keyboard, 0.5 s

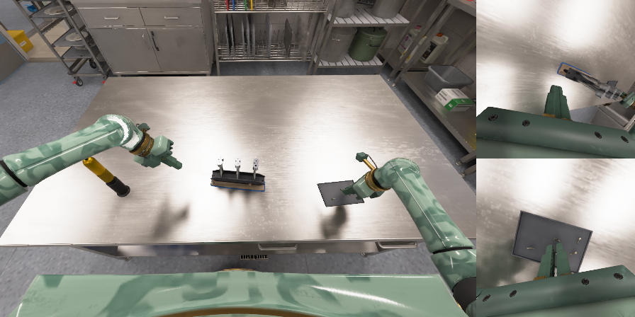R 407 637 302, -14 97 21, 82 -1 58, 6. L -203 528 343, 50 86 5, 86 -50 9, 0. Base. Head 0 55. Camera 1431, 0 82 57, 100 0 0

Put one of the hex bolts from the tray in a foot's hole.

R> a1 r1 w1 x6
